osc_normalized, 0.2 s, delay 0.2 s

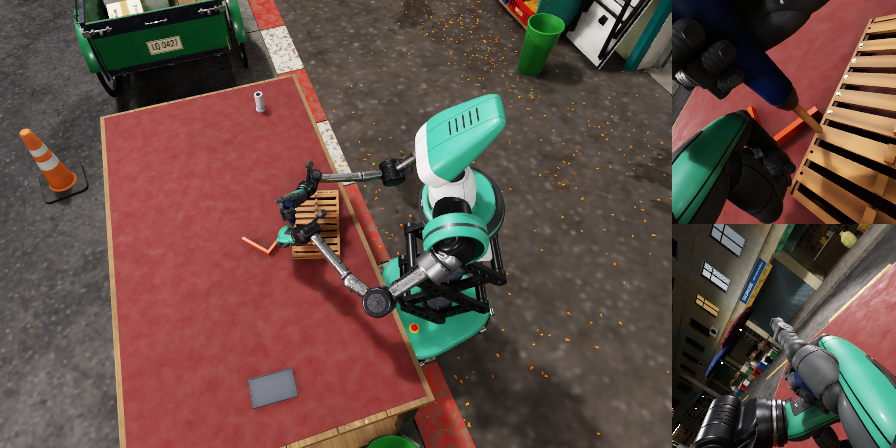R 582 39 226, -22 97 9, 98 21 6, 0, tips 67 94 80, 22 45 82, 5 39 78, -12 37 72, -29 44 74. L 598 45 62, 0 -1 -100, -85 53 0, 0, tips 21 -44 80, 17 -47 124, 6 -43 74, -9 -40 66, -23 -39 60. Base. Camera 374 983 1579, 3 -56 -83, -100 -3 -2

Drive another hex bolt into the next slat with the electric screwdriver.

[-0.001, 0.009, -0.015, 0.000, 0.000, 0.000, 1.00, 0.000, 0.000, 0.000, 0.000, 0.000, 0.000, 0.000, 0.000, 0.000, 0.000, 0.000, 0.000, 0.000, 0.000, 0.000, 0.000, 0.000, 0.000, 0.000, 0.000, 0.000, 1.00, 0.000, 0.000, 0.000, 0.000, 0.000, 0.000, 0.000, 0.000, 0.000, 0.000, 0.000, 0.000, 0.000, 0.000, 0.000, 0.000, 0.000, 0.000]
